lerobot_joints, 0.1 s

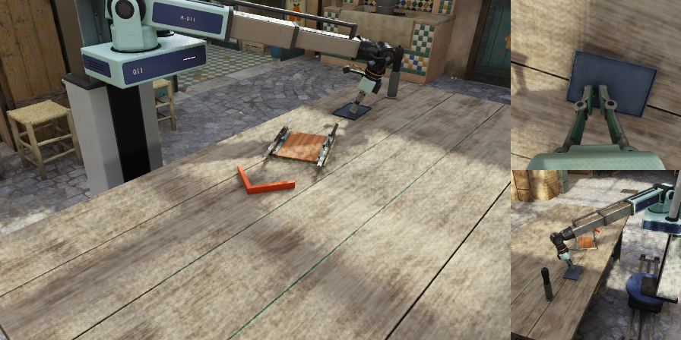R joints -48 79 199 199 9 -96 27, 542 593 26, -32 -12 -94, -34 94 0, 10. Torso joints 680. Base. Camera 1292 -750 610, -60 63 -50, 73 68 0
{"j1.pos": -47.7, "j2.pos": 78.6, "j3.pos": 198.7, "j4.pos": 198.7, "j5.pos": 8.8, "j6.pos": -96.4, "j7.pos": 27.3, "grip.pos": 11, "t1.pos": 680.0, "forward.pos": 0.0, "left.pos": 0.0, "turn_left.pos": 0.0}

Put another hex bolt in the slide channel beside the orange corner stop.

{"j1.pos": -47.9, "j2.pos": 78.6, "j3.pos": 199.3, "j4.pos": 199.3, "j5.pos": 8.1, "j6.pos": -96.7, "j7.pos": 25.2, "grip.pos": 11, "t1.pos": 680.0, "forward.pos": 0.0, "left.pos": -0.1, "turn_left.pos": 0.0}
